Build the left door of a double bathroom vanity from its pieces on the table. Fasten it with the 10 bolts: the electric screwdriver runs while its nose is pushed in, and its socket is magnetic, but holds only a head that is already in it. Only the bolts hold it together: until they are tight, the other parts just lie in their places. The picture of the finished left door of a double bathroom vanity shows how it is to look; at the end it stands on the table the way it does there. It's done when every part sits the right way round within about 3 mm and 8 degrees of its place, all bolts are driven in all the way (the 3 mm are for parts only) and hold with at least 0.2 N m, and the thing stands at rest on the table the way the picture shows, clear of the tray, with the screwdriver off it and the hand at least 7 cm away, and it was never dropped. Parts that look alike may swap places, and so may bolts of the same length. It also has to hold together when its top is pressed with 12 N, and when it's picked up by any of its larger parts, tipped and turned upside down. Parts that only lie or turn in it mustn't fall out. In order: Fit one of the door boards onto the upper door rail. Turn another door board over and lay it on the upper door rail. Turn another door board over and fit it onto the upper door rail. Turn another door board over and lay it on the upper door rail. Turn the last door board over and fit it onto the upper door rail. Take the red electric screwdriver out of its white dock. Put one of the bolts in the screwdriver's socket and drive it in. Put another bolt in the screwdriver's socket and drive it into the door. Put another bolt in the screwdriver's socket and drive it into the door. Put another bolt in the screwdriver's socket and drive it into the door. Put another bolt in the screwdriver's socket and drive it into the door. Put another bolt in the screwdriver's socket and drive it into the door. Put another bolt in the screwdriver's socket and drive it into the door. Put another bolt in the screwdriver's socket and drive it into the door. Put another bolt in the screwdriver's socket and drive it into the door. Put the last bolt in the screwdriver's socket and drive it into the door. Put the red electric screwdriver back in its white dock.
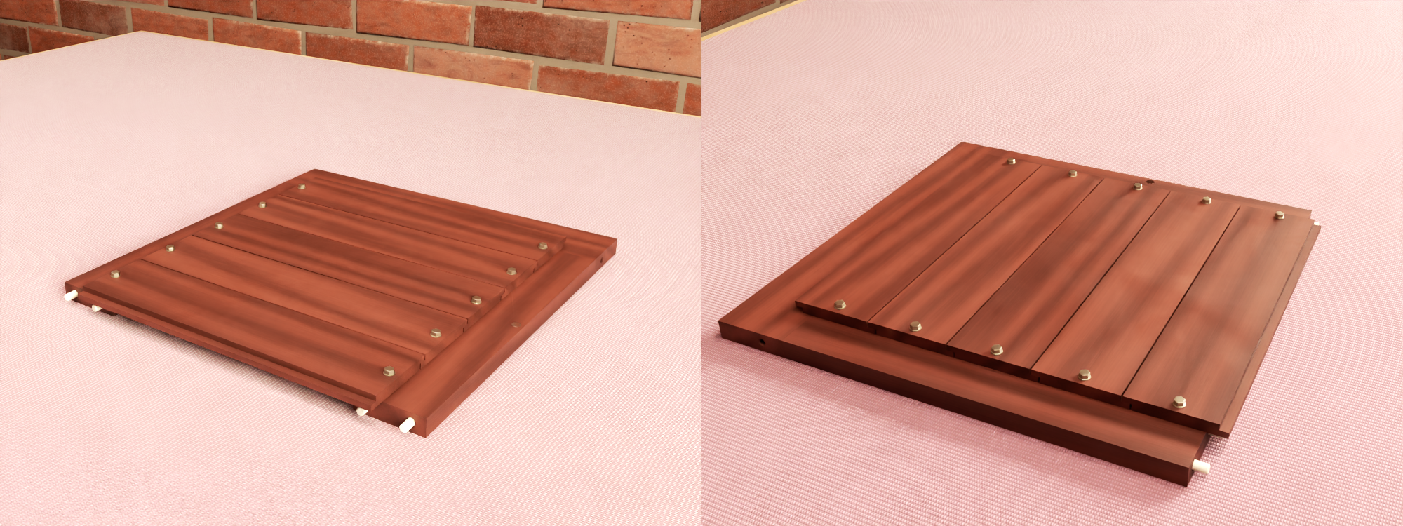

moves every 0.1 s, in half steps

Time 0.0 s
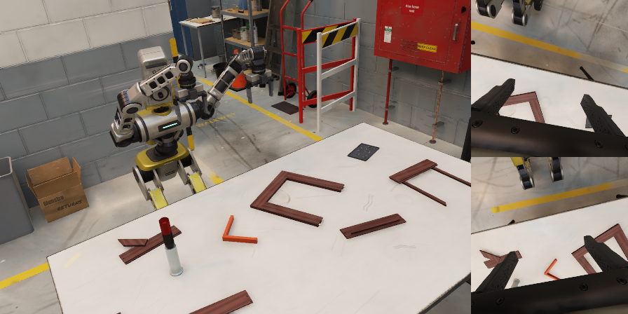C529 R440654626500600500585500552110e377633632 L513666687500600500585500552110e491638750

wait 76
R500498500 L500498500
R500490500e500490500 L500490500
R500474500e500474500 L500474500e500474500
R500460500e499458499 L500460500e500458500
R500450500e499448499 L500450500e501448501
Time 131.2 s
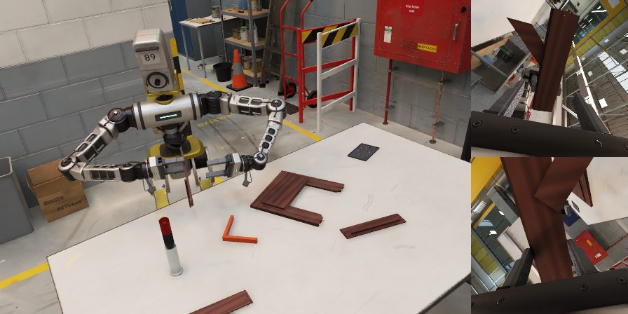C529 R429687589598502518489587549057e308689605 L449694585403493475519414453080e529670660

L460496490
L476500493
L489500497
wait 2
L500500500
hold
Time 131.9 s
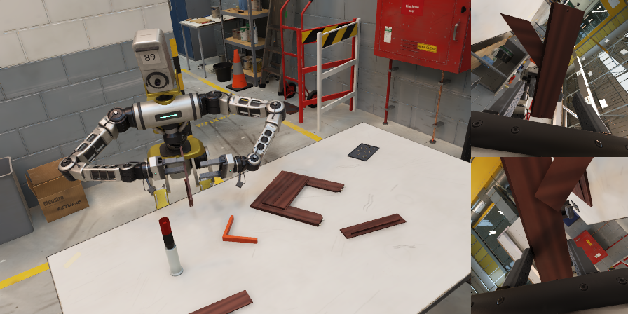C529 R429687589598502519489587549057e308689605 L444694584403493475519414453080e528671657

R500500500500500497500
hold
R500500500500500500500
hold
hold
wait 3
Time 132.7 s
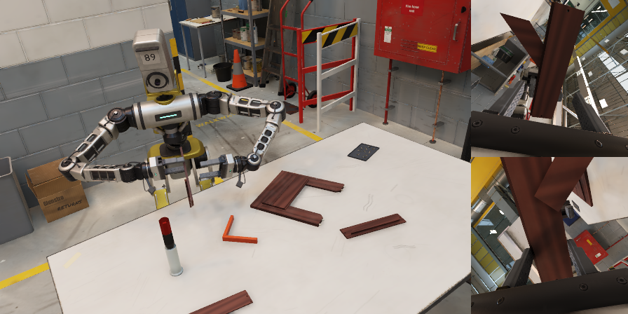C529 R429687589598502519489587549057e308689605 L444694584403493475519414453080e528671657

L496500499
L487498496
L474496492
L460496490
L454496487501500501500e488502469
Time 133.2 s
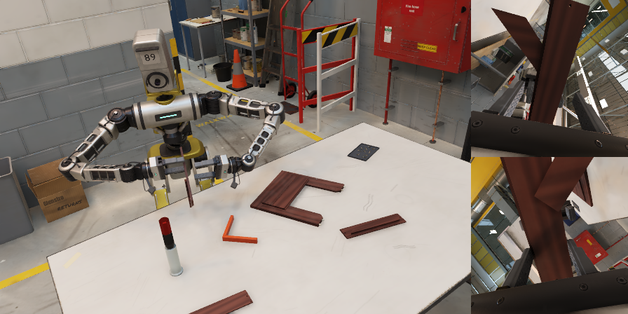C529 R429687589598502519489587549057e308689605 L437693582403492475519414453080e527672653

L460496487
L469496489
L477496495
L484500496
L491500497
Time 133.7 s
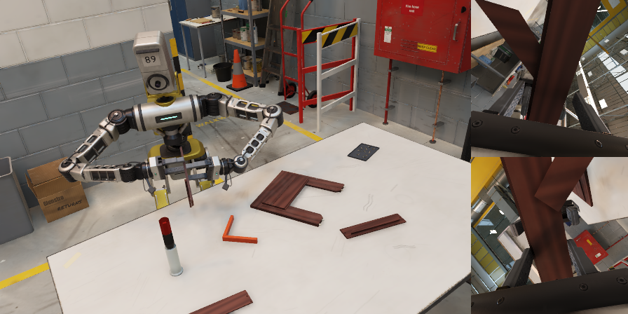C529 R429687589598502519489587549057e308690604 L430693580403492475519414453080e524672648

L496498499
hold
hold
L500500500500500500460
L500500500500500500460
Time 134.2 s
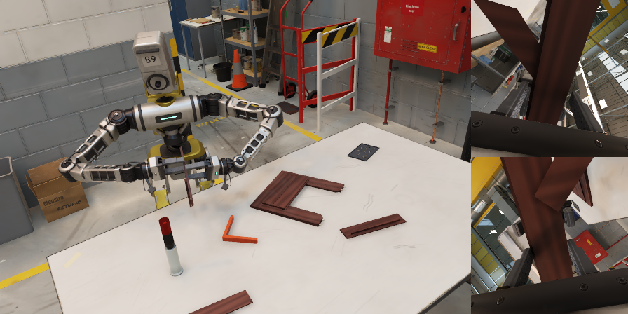C529 R429687589598501518490587549057e308690604 L430693580403492475519414453057e524672648

L500502500500500500460
L500500500500500500490
L500500500500500500490
L500500500500500500490
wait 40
R500500503500500500523
hold
R500500500
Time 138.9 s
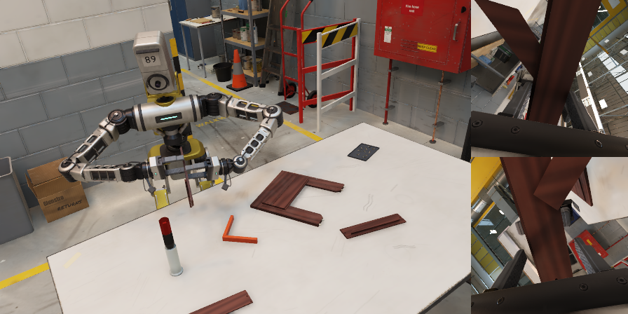C529 R429687589598502518489587549080e308690604 L430693580403492475519414453057e524672648

hold
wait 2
R499500499
R490500496
R477500495
R460500492
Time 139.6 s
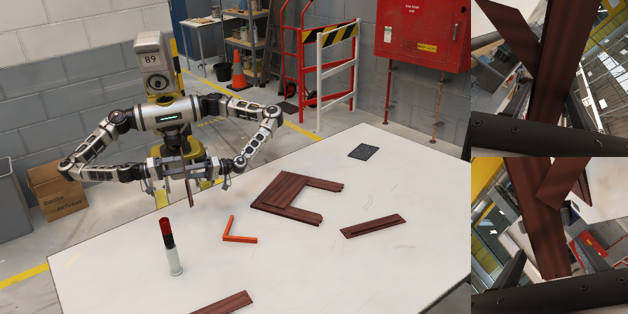C529 R426687588598502518490587549080e306690606 L430693580403492475519414453057e524672648

R447500488497500503496 L503500500499500499500
R437506487492498509500 L514502503497500494500
R433510486483496517500 L528504505493502487500
R433514483472494529500 L551506510488504478500
R432520482463492539500 L574510510485506466500
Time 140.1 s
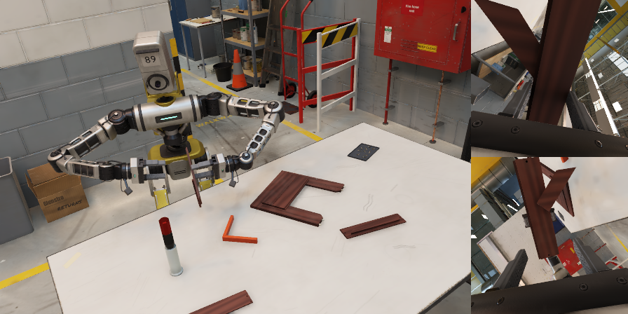C529 R408690584596522520473590534076e296682612 L439694581403503477507409459057e526669651

R432524482457488545500 L592512511482508458500
R430526483456486546500 L603516510479510455500
R430528483457482548500 L606518513479512452500e509460534
R427532483459478549500 L606520513481516454500
R427532480460474550500e501472496 L606522513481518454500
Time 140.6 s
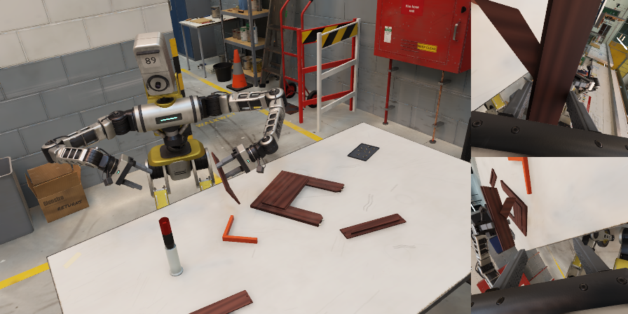C529 R388698579572568515433573491076e292672614 L467699584410540483464409478057e530658661

R427530480463472550500 L608526515481520454500e503480514
R427534483466470550500 L606526513482522455500
R427538483470466552500 L608526512485524455500
R427536483474464553500e512482484 L611524512485528455500
R427536483478464551500 L611530512488530458500
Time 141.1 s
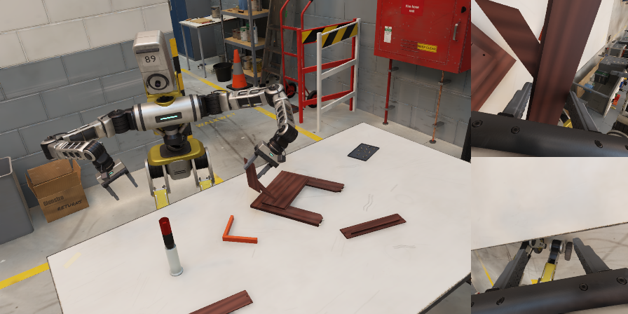C529 R368707575527596507417527452076e294667612 L497706587431572493428431504057e530654663

R435532484483468547500 L608532512491530458500
R447526488487472540500 L608534512491530458500
R463516492491480527500 L609534510492532459500
R479508496496490516500 L611538512495534459500
R491504497499496507500 L611538512496536460500
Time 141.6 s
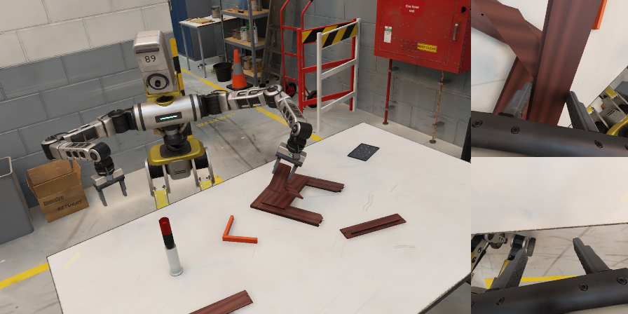C529 R357712572500600500424500435076e296666610 L527715591462592503413463533057e528653658

L608534512499536463500
L595528511501532467500
L577522510501526473500e495514487
L551514505500518480500
L528510502500510489500
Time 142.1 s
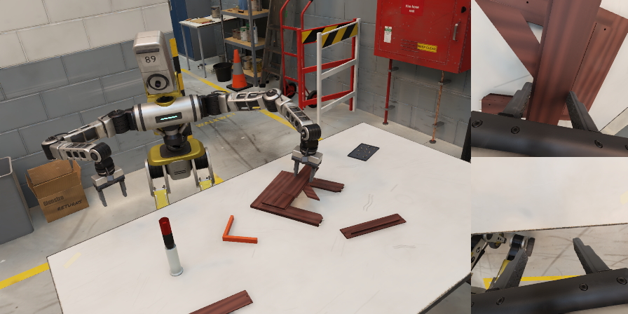C529 R357712572500600500424500435076e296666610 L547721593486599509417484553057e527656654

L511504500
hold
L500500500
hold
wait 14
L500508500
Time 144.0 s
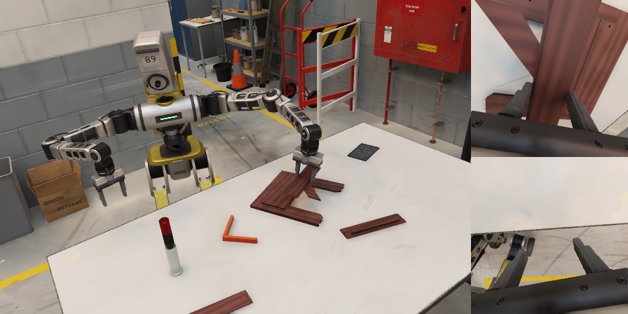C529 R357712572500600500424500435076e296666609 L548721593487599509417484553057e526656653

L500518497
L500534497499500499500
L501546499
L501550501
L500542500
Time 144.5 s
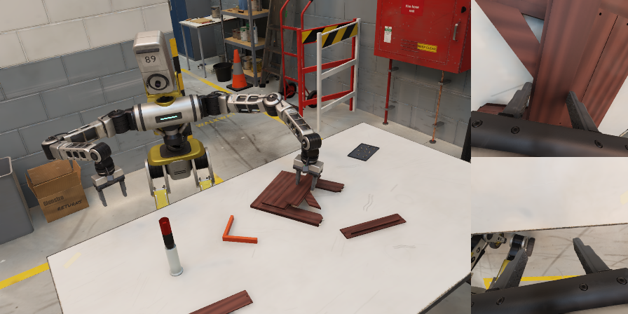C529 R357712572500600500424500435076e296666609 L548732593488599509417485553057e526660652

L499526501
L500512500
L500508500
L499506499
L500506500
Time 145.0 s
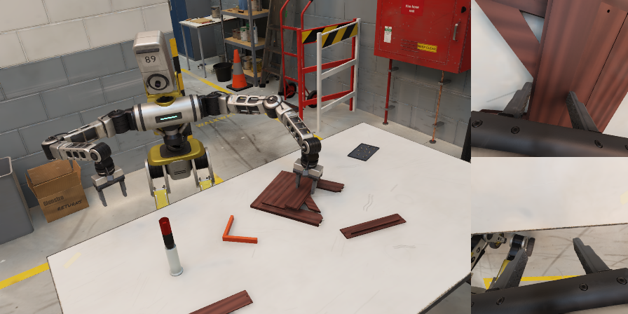C529 R357712572500600500424500435076e296666609 L548736593488599509417485553057e526662651

L501510501
L501512501
L500512500
L500510497
L500506497
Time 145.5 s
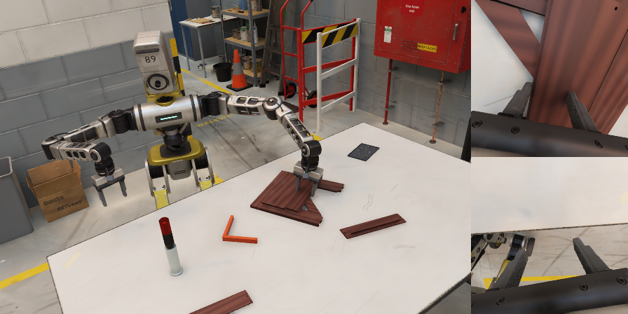C529 R357712572500600500424500435076e296666609 L548739592488599509417485553057e526664650

L499504499
hold
L499502499
hold
L500502500
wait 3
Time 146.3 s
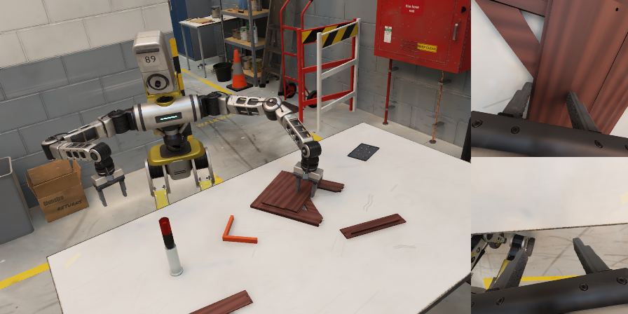C529 R357712572500600500424500435076e296666609 L548739592488599508417485553057e526664650

hold
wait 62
L500502500499500499515
L500502500499500499511
L500502500
L501500499500500500500
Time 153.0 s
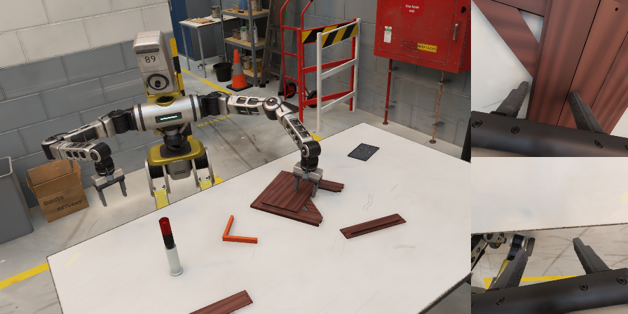C529 R357712572500600500424500435076e296666609 L548739592488599508417486554068e526664651

R500500500
L501496499
L500490500
L497476500
L494464500500500500508
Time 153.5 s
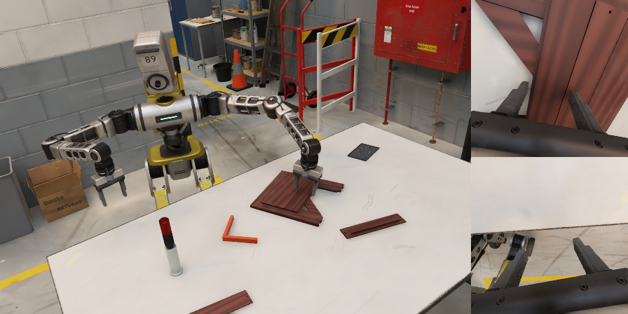C529 R357712572500600500424500435076e296666610 L548736592488599508417486554068e526663651

L480456503499500499500
L463452506
L442452508498500496500
L424458510498500496500
L413464510497500494500e509476537
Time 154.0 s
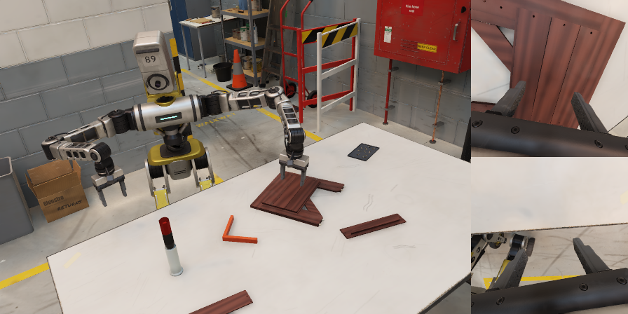C529 R357712572500600500424500435076e296666610 L533724594491599506416490554076e529656661

L407468511496500496500
L403470512496500496500
L404470513498500496500
L404472513498500496500
L401476513497500494500e493478493
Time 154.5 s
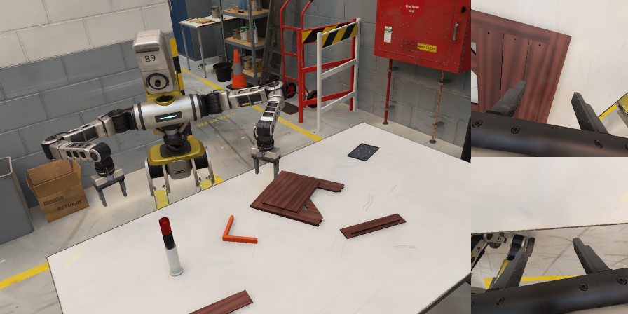C529 R357712572500600500424500435076e296665610 L507715598497600502416497554076e530652665

L407480513497500494500
L418482510497500497500
L438488507499500499500
L459494505
L479498502500500500500
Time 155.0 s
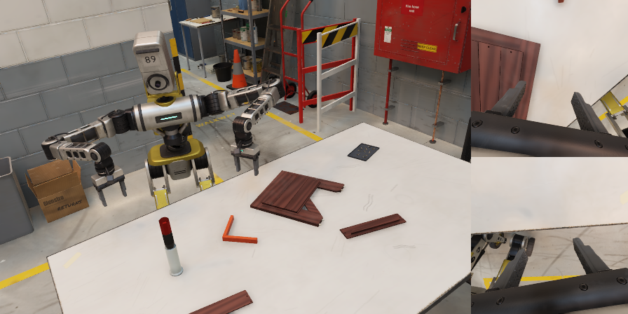C529 R357712572500600500424500435076e296666610 L490712601500600500416500554076e528647661

hold
hold
L500500500
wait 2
R499500501 L499500499 B498500497
R490500504500502500500 L493500493500502500500 B489500485
R472500512500506500500 L480500481500508500500 B477501467
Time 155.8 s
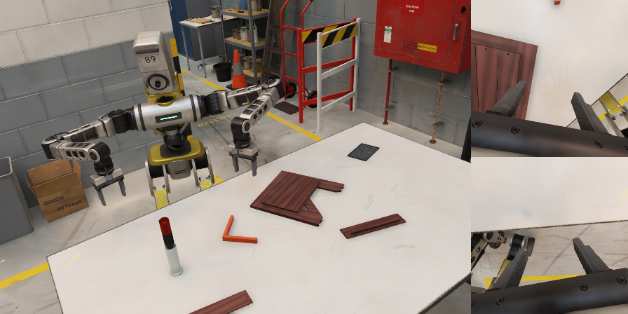C529 R354712575499600501422500437076e294666614 L487712600500600500417500556076e526647659

R454498522499512499500 L463498470499512499500 B465502451
R448498525499514499500 L455498466499512499500 B458502441
R457500525500510500500 L460498473500510500500e472484460 B455502437
R475500518500506500500 L473498485499508501500 B457502439
R496500504 L494500497499502501500 B463502447
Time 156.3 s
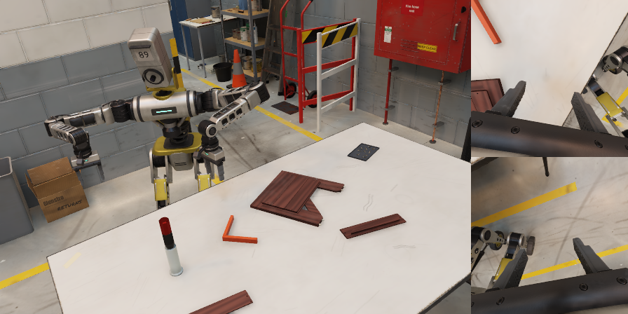C529 R319712617500600500407500464076e273665672 L454712600501600500439501579076e508644646

R514500488501498501500 L517502505500496500500 B472501461
R531502474501492501500 L536502512500492500500 B484501478
R539502465501488501500 L547502517500490500500 B498500491
R537500467500488500500 L547502517501488501500 B511500492
R519502480 L524502509 B523500485
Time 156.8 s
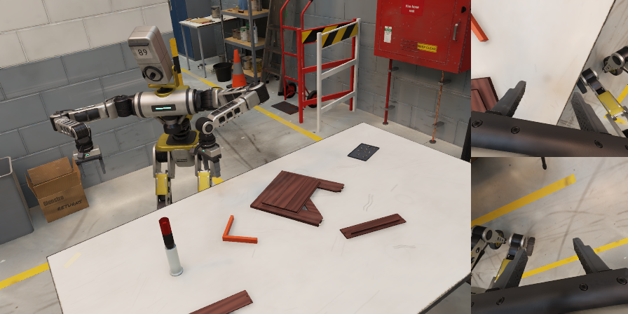C529 R319712625500600500406500465076e274666680 L453712606500600500440500580076e510646650

R497502500500500500500 L497500497500500500500 B534499475
R483502512500506500500 L480502489501506499500 B544498466
R479502519501508499500 L474502486501508499500 B552498459
R482500519501506499500 L476500488500506500500 B558498454
R488500516500504500500 L480500492500504500500 B562498452
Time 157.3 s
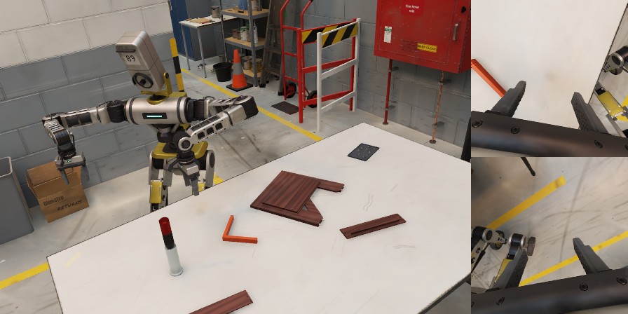C529 R301712615500600500402500482076e266666677 L430712573500600500454500589076e492645608

R492500511500504500500 L486500495500504500500 B564497451
R496500507 L491500497 B563497451
R497500503 B560497453
R501500499 L501500501 B555498457
R504500493500498500500 L509500503500498500500 B547498463
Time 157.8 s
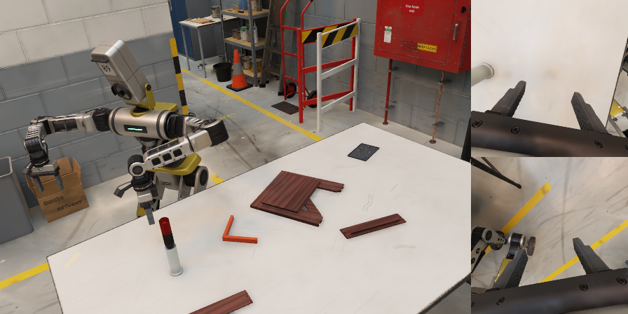C529 R277712603500600500400500501076e254666671 L395712537500600500472500596076e463645559

R507500487500496500500 L516500504500496500500 B538499470
R509498481500494500500 L523498505499494501500 B527499479
R512498476500494500500e499494472 L528498505499494501500 B515500488
R514498474499492501500 L531498505500492500500
R514498477499492501500 L530498504500492500500
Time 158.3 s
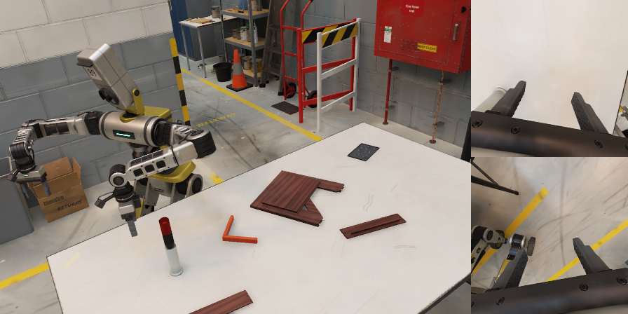C529 R270712593500600500400500503076e250665662 L387712525500600500474500597076e456646545

R509500481500494500500 L524502504
R504500487 L513500501500498500500
R503500494
hold
L500500500
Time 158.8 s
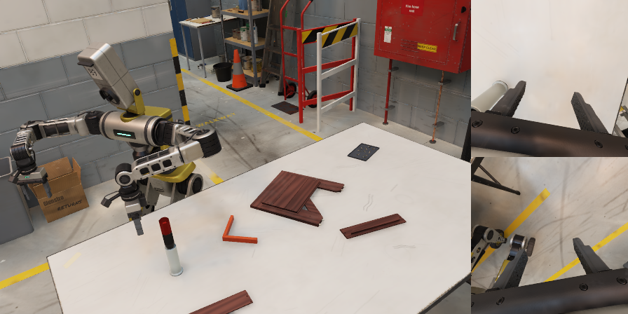C529 R272712590500600500400500500076e250666659 L391712526500600500472500596076e460647547

hold
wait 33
L500500500500500500532
L503494494500498500500
L507488484497494500500
L512472467493488499500
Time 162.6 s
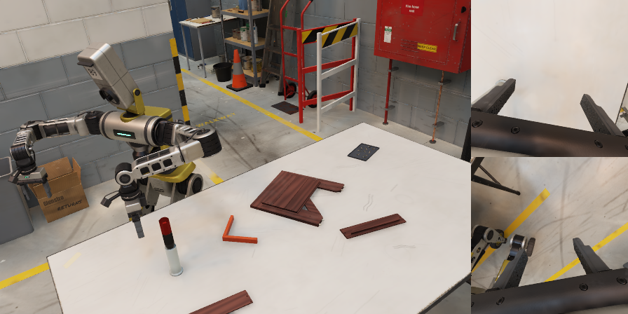C529 R272712590500600500400500500076e250666659 L392710523500600498468502595108e460647547

L517456450491482497500
L525442436489476497500
L531432427486470497500
L534430424486468497500
L531434422484468496500
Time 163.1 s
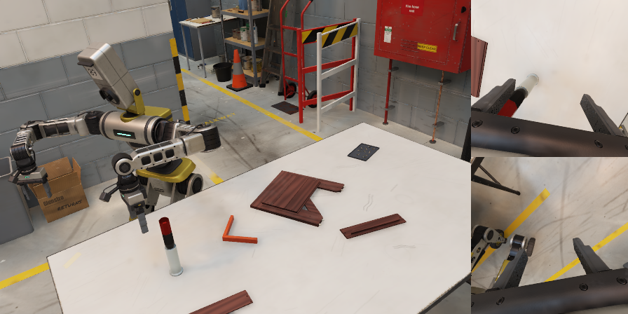C529 R272712590500600500400500500076e250666659 L400693505504599487445513583108e460643548

L534440419483466498500e486474500
L541446417482464499500
L550456413477462500500
L556468410476458502500
L559480410475456503500
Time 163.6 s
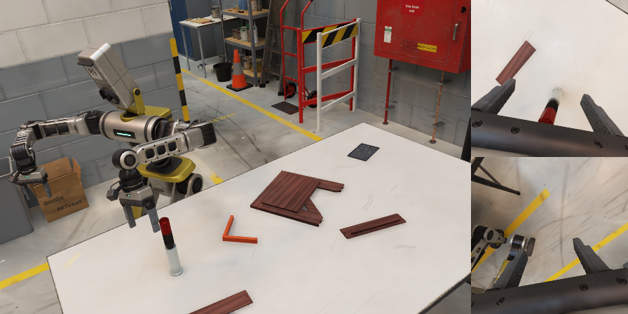C529 R272712590500600500400500500076e250665659 L412680481511595471419525553108e457639548

L560492414473458505500
L565510421475458506500
L573528426473458508500
L576546432472460509500e517522502
L575556436471462511500
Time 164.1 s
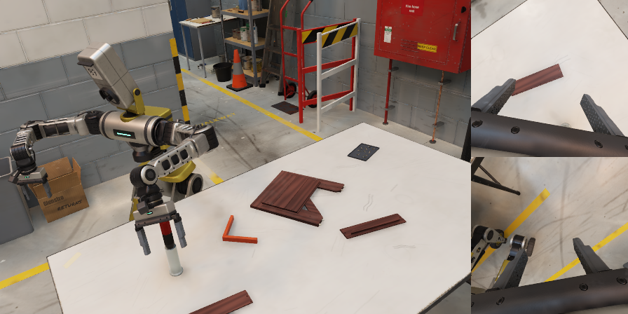C529 R272712590500600500400500500076e250665659 L431687460519587455404526511108e458642547

L570564445472464512500
L564574456475468512500
L559580462478472512500
L556586468478476512500e514548500
L556590473478478512500
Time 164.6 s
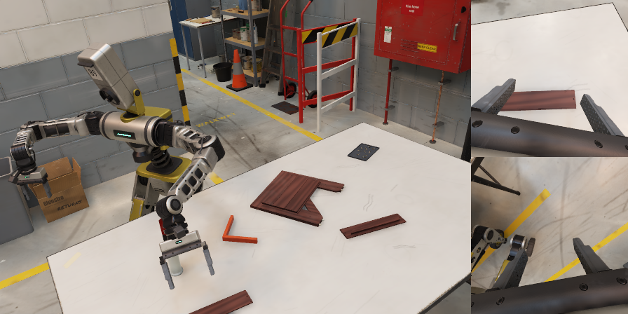C529 R272712590500600500400500500076e250666659 L448707449524578442403514479108e461653547

L556590476478478512500
L552582478480478512500
L545576482485482510500
L532556487487488507500
L522536491492492503500
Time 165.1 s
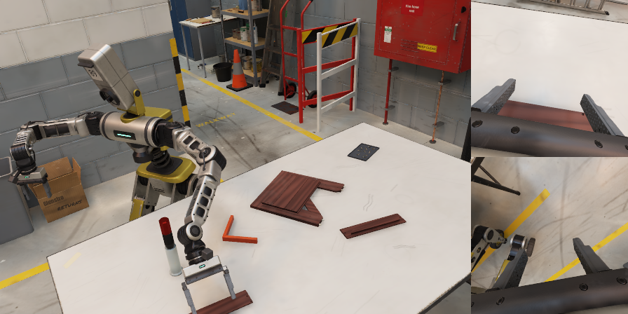C529 R272712590500600500400500500076e250666659 L460726444527571435407501462108e461663546

L510518496496496502500
hold
hold
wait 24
L500502500
L500508500
